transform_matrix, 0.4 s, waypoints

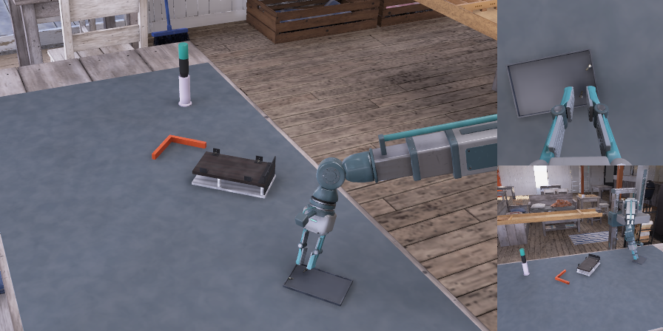R 628 -230 40, 35 21 -91, 50 -86 0, 18. Base. Camera 1311 812 1097, -38 -76 -54, -90 43 2
matrix: 0.791 0.505 0.347 0.628 0.460 -0.863 0.207 -0.230 0.404 -0.005 -0.915 0.040; gripper: 0.018
base: 0.000 0.000 0.000

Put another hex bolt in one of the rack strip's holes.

matrix: 0.503 0.500 0.705 0.620 0.287 -0.866 0.410 -0.235 0.815 -0.004 -0.579 0.042; gripper: 0.023
